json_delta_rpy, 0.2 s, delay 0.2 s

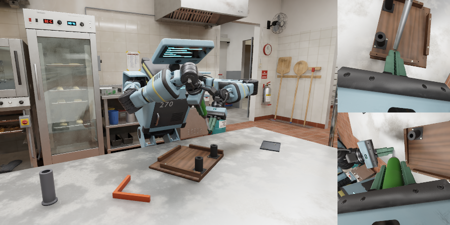R 550 -90 253, -32 55 -77, 45 -62 -64, 33. L 490 8 132, 32 -58 -75, -87 -50 2, 2. Base. Camera 1323 -665 421, -87 45 -19, 46 89 -1

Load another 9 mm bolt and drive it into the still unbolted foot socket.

{"right": {"grip": 0.21}, "left": {"position": {"x": 0.7, "y": -1.5, "z": 2.4}, "grip": 0.04}}
